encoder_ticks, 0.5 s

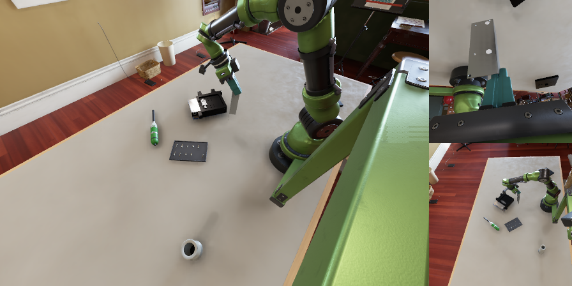R joints -46 27 -51 104 -30 103 109, 302 -20 168, -46 -26 -85, 52 -86 -1, 0. Camera 28 444 537, 38 -45 -81, -76 -65 0
1528,2360,1464,3227,1712,3218,3286,0

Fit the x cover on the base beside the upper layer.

1629,2290,1468,3177,1795,3181,3151,0
